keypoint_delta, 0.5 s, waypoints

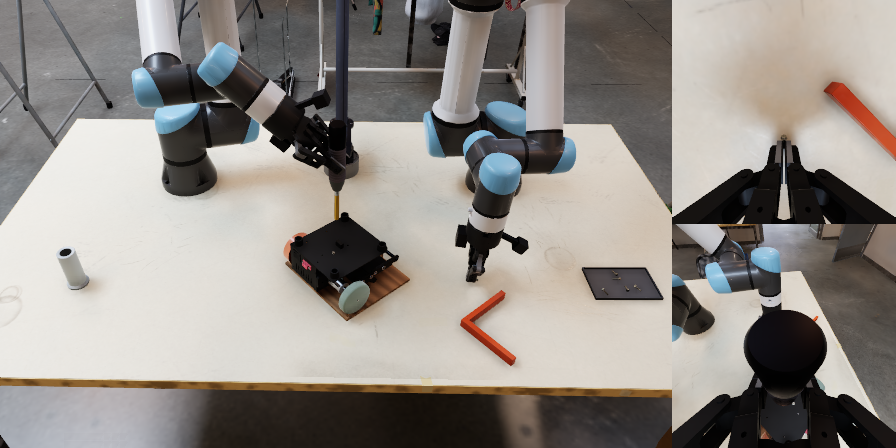R -2 616 915, 76 63 -15, -20 0 -98, 33. L 307 911 898, -4 100 0, -18 -1 -98, 2. Camera 937, 0 65 76, 100 0 0

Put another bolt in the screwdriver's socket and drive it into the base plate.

R529499499497500490501500509 L501482499500501506497501497
